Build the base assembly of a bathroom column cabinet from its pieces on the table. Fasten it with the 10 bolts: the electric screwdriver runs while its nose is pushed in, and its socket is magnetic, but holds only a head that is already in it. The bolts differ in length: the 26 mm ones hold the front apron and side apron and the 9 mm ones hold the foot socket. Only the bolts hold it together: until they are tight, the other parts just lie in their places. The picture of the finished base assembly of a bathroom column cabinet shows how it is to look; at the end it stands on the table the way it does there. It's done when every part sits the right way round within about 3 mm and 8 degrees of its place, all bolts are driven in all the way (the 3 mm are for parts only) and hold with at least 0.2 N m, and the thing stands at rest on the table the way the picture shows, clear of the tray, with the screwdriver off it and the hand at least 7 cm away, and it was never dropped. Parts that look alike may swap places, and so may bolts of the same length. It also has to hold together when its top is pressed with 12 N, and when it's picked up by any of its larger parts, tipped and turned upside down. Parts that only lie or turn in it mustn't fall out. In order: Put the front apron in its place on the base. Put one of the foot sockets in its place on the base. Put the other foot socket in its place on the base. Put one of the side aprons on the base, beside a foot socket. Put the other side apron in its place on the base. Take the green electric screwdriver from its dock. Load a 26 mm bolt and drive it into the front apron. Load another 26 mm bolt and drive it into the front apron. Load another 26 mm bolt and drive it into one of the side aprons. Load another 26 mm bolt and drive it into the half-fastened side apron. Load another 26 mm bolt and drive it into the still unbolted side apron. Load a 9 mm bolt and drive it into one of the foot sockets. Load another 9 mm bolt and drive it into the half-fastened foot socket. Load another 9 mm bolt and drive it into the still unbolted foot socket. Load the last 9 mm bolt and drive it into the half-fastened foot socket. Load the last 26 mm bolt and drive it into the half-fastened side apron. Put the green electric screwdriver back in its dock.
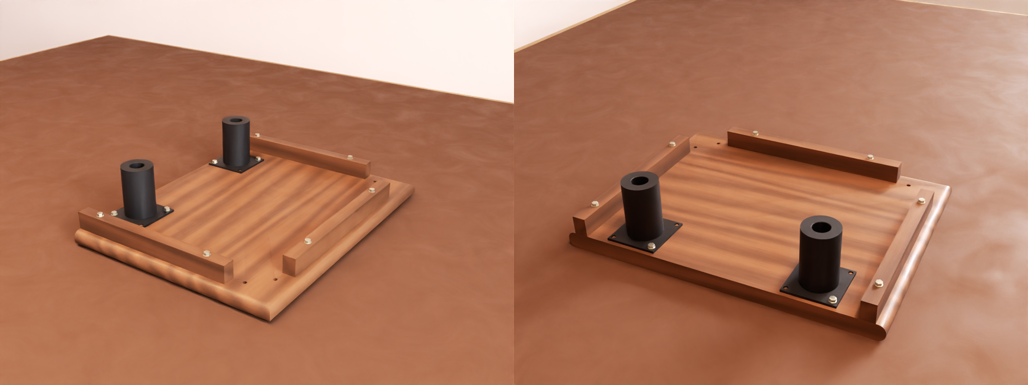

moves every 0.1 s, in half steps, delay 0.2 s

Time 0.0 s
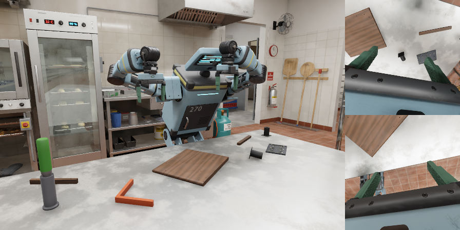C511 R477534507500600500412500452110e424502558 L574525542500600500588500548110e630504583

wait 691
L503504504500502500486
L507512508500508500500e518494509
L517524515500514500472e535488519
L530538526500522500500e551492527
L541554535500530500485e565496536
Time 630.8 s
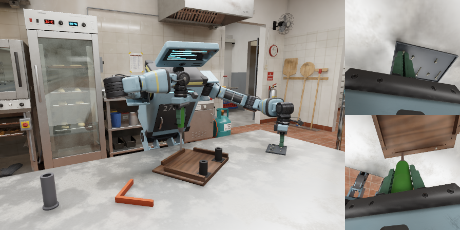C511 R512561514500600499454500411034e439516492 L656605546500600500451500413002e637554621

L500470500
L498476499
L498486499
hold
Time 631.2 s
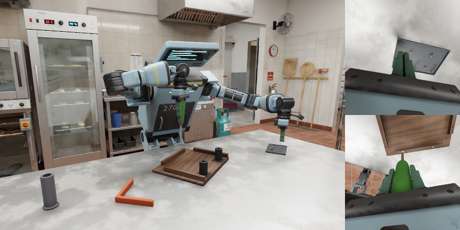C511 R512553515501600500454500411034e439512492 L656598546500600500451500413002e638552621

hold
hold
hold
hold
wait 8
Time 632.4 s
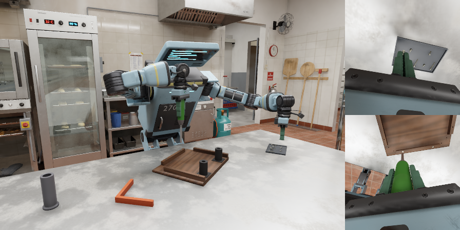C511 R512554515500600500454500411034e439512492 L656596546500600500451500413002e638551620

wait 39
R504494497503500499500 L494500499498502499500
R508490493505500498500 L482498496497508496500
R518484482510500494500 L465494490494516495500
R530478470520500487500 L448490483490526493500
R543476457528500483500 L431488477485534490500
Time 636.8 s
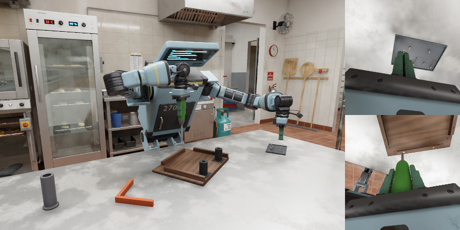C511 R513552514502600503454503411034e439512492 L653596545502600498447499415002e638552621

R559476444534500476500e513520495 L416488472482542487500
R565474436537500474500 L408488470480546486500
R566474432539500475500 L403486470482546487500e497504501
R564478438536500476500 L402482472482546487500
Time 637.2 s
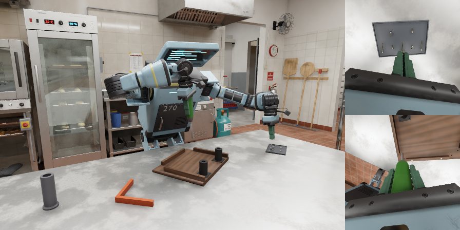C511 R524547503516595525456530415034e441516492 L637593540508599485426496433002e638553624

R556486449533500478500 L403482470479546488500
R544496466526500484500 L401486470478546489500
R534504481517500488500 L401484470479546492500
R522508495508500493500 L399484471478546496500
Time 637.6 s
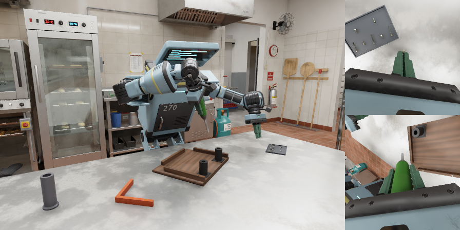C511 R537544491531581550464558427034e450521491 L616589534510594467407497463002e637555623

R513508504 L398482472476546499500
R505504507 L398482472476546504500
L399484471476546504500
L397484470476546504500
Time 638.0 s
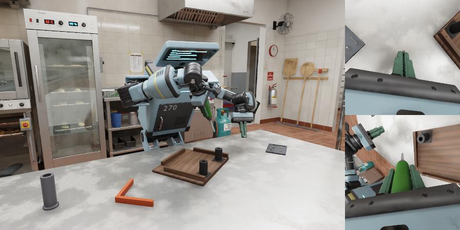C511 R541545490534577554467564430034e455525491 L594586527498587450400497498002e635558618

R500498500503500499500 L396482471475546506500
R500498500 L401482474478544505500
R500498500500500500500 L409484473480540504500
L424486474483532503500
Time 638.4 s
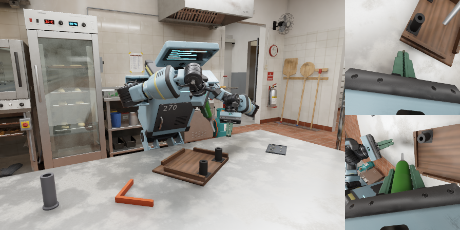C511 R541546490534576555467564431034e455525491 L571582521476576440406496533002e631562612

L443490476488522503500
L461494479492512503500
L479498483
L492500489
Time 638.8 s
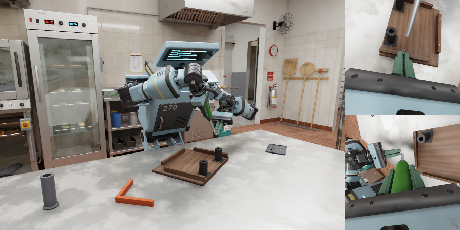C511 R541546490534577554467564431034e455525491 L556579515462569438415499552002e627565604

hold
hold
hold
hold
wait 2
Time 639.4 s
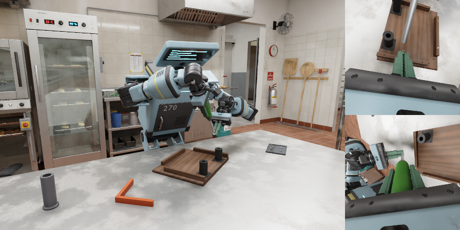C511 R541546490534577554467564431034e455525491 L554579513461568438415499553002e625566602

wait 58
L500498500500500500509
L500496500
L500494496
L499492493
L499490493
L501488494
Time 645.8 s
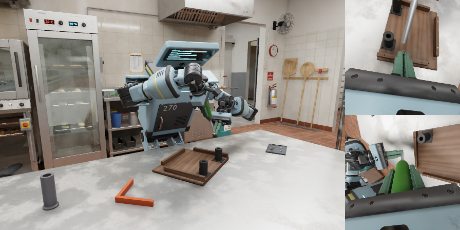C511 R541546490534577554467564431034e455525491 L554579513461568438415499553002e625566601

L501490494
L500492496
L501494498
hold
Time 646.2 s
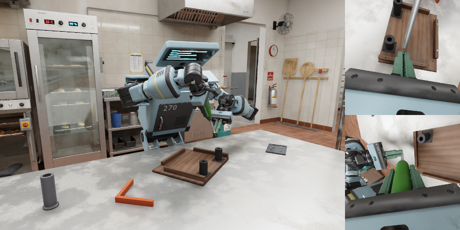C511 R541546490534577554467564431034e455525491 L554577511461568438415499553002e625565599

hold
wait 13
L498498499
L496498498
L496496498
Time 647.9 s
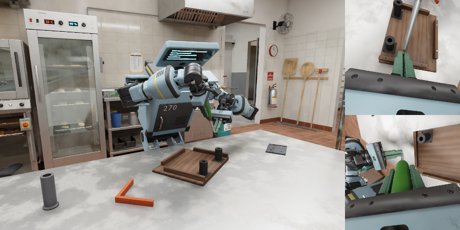C511 R541546490534577554467564431034e455525491 L554576511461568438415499553002e625564599

L496496498
L497496496
L497494496
L497494496
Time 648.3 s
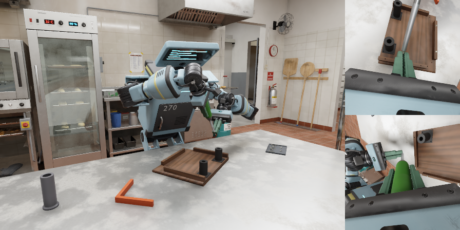C511 R541546490534577554467564431034e455525491 L554575511461568438415499553002e625564598

L497492496
L496492494
L496492494
L496492494
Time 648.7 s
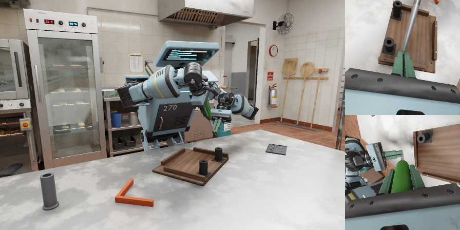C511 R541545490534577554467564431034e455525491 L553575510461569439415499553002e624563597

L496490494
L495488496
L494488495
L494488495
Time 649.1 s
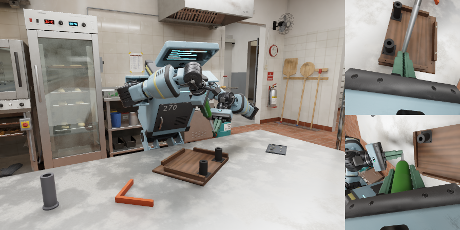C511 R541545489534577554467564431034e455524491 L553574509461569439415499553002e624563596

L495488493
L496486494
R500498500 L500500500500500500500
L500500500497500501500
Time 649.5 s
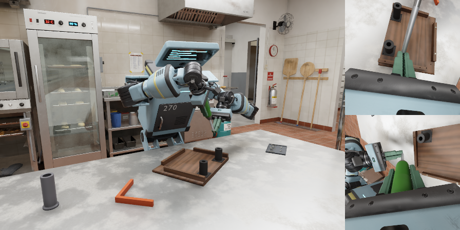C511 R541545489534577554467564430034e455524491 L553573509462570439415499553003e624562595

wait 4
L500496500
hold
L498496499
L498496499
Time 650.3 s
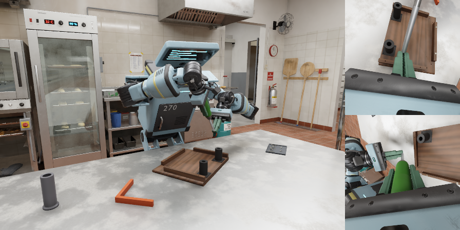C511 R540544489534577554467564431034e455524491 L553573509462569439415500553002e624562595

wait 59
L498498499497500501515
L498496499496500503509
hold
L500500500500500500497
hold
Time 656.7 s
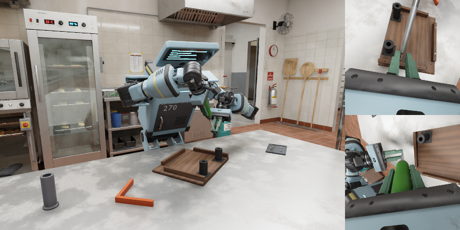C511 R541544489534577554467564431034e455524491 L553573509461568438415500553017e624563595

L501500503500500500497
hold
L505496507
L507492512
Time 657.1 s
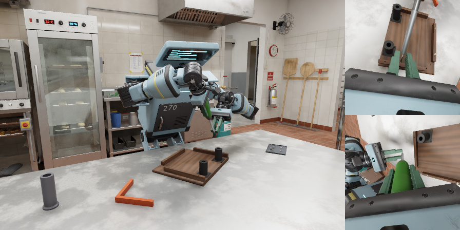C511 R541545489534577554467564431034e455524491 L553573509461568438415500553014e624563595

R498498499 L514490518502496501500
R495498497497500501500 L521488517503488499500
R483498489493502505500 L528490516503478499500
R468500480488506510500 L533492514505468498500
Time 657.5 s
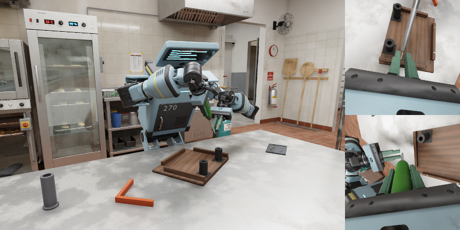C511 R540545489534577554467564431034e455524491 L555572512462569438415499552011e626562598

R447502467481510515500 L537500511509458500500
R431502455476514522500 L538504509509450500500
R416502448472516526500e449468504 L538508509510446498500
R409504444469516527500 L540510509510446498500e485506477
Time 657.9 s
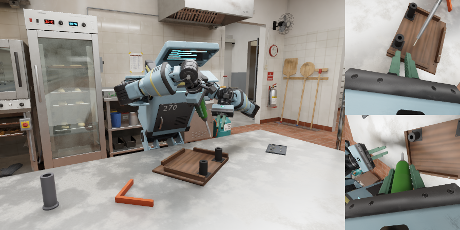C511 R534545485530584545459554427034e450522491 L562570515477571434405498531011e627561599

R408502442467516526500e447470508 L542510509510446498500
R408506442468516529500 L540514513512446499500e483510472
R421498448471514524500e460476509 L541506511509446500500
R433520460478512523500 L541516516512446503500e489502472
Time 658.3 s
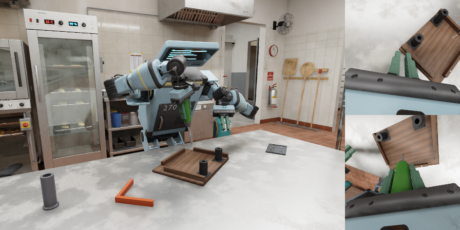C511 R514547473516596522441527424034e439517492 L570573517505576436400498490011e624561596

R454512471482508514500e475492506 L539504510507446504500e500478473
R469526482490506511500 L538512514509448504500e505470476
R486512489 L539504512508448506500e507458481
R496516498 L537512516508446506500e505464485
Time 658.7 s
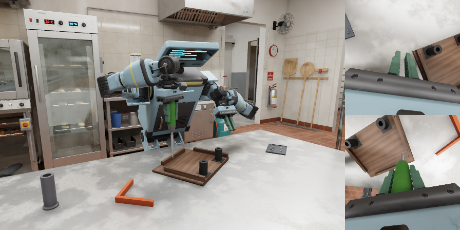C511 R500550464502600503432503426034e431515493 L579575519527581448413498452011e622560590

R502508501 L537510516507446508500e507462486
L537510516507446508503e510452489
L537508516507446508500e511448492
R500496500498500499500 L534506517505446507497e510450494
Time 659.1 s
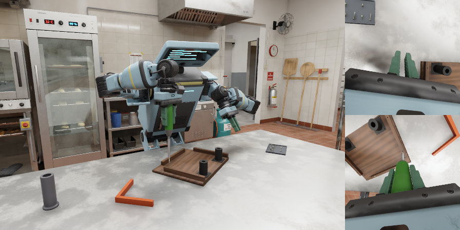C511 R498553462500600500431500427034e430515493 L588576522541585466439498421011e624552587

L534510517505446509500e510464498
L533508514502448510500e508472502
L531508515500448509500e509480504
L531508515498446508500e510480507
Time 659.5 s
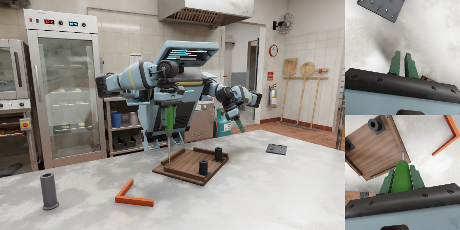C511 R498553462500600500431500427034e430515494 L595578526545588488476499403011e626542585

L531508515497446510500e511476510
L531506513497448510503e512470512
L529510514499448511500e512468512
L527510513499446511497e512468512
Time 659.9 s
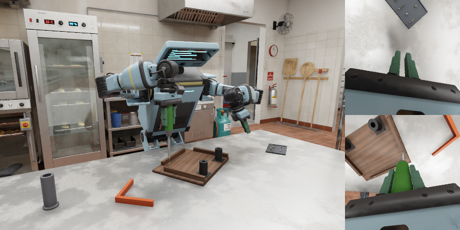C511 R498552462500600500431500427034e430515494 L602580529541591505516498401011e628537587

L530508512496446509500e513470515
L530508512494448508500e514470518
L531508510494448508500e513474520
L530508508493446505500
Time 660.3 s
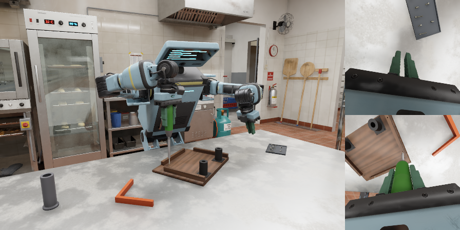C511 R498553462500600500431500427034e430515493 L609582532529594517554499416010e630530590

L530508508491446505500
L529510510491448505500
L529510510491448505500
L528508507491446505500e512504526
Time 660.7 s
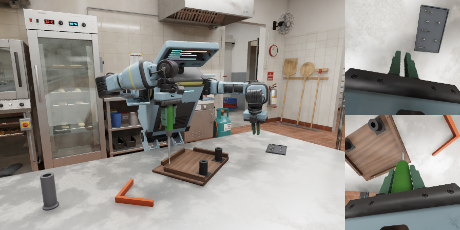C511 R498553462500600500431500427034e430515494 L615584534517596522583498444010e633528594

L529506505491446505500
L530506506490448502500
L531508509491448500500
L532506507491448500500
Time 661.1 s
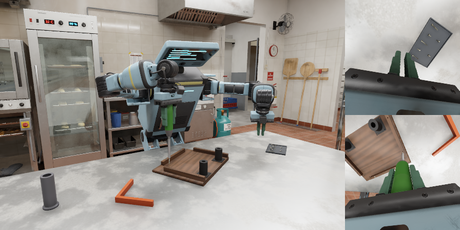C511 R498553462500600500431500427034e430515494 L621585535505598519598499482010e636529600

L532508507491448500500
L532510507490446497500e510500529
L532508507491446496500
L532506507492448494500
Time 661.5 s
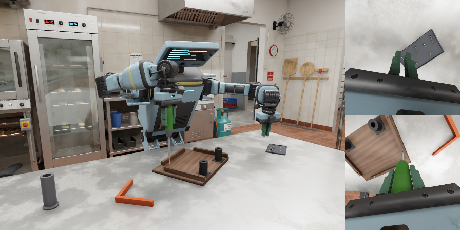C511 R498553462500600500431500427034e430515494 L628587537498599513598499522010e638531606

L534510508492448494500
L532510507491448496500
L529516505491454496500
L524522505493464496500
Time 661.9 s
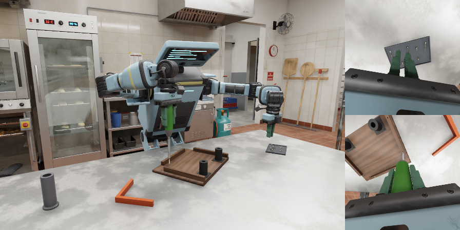C511 R498553462500600500431500427034e430515494 L635589538498600506581498559010e640532612

L516528503496474498500
L508530502498484499500
L503526499
L502520501498498499500
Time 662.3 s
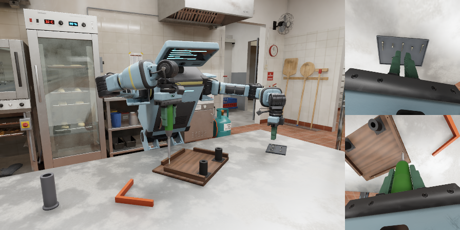C511 R498553462500600500431500427034e430515494 L641594539500600501561500580010e641534616

L500510500
hold
hold
hold
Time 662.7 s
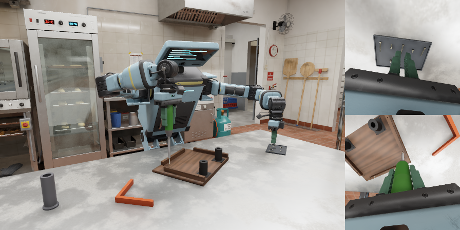C511 R498553462500600500431500427034e430515494 L641598539500600500558500582010e640536616

L499500502
hold
hold
hold
hold
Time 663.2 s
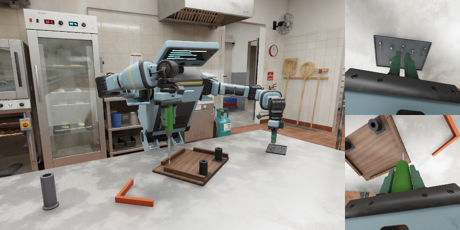C511 R498553462500600500431500427034e430515494 L641598540500600500558500581010e640536616

hold
hold
hold
hold
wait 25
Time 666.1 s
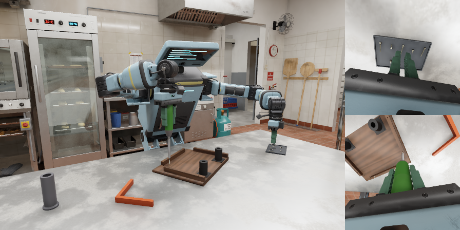C511 R498553462500600500431500427034e430515494 L641598540500600500558500581010e640536616

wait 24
R500500500
R500504500
R497508501
R497510501
R500510500 L500500500
R500508500
